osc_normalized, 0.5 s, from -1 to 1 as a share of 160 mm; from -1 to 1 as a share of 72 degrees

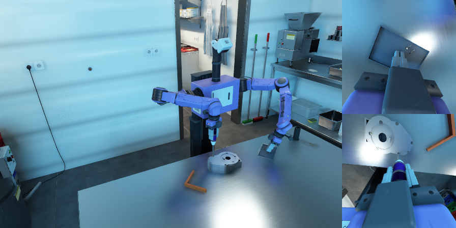R 386 -273 212, 0 1 -100, 22 -98 -1, 35. L 480 135 19, -23 -25 -94, -73 68 -1, 2. Base. Camera 1367 -1051 964, -81 41 -43, 47 88 -5

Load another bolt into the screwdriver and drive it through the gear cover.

[-0.012, 0.009, -0.005, 0.000, 0.000, 0.000, 0.47, 0.000, 0.000, 0.000, 0.000, 0.000, 0.000, 1.00, 0.000, 0.000, 0.000]
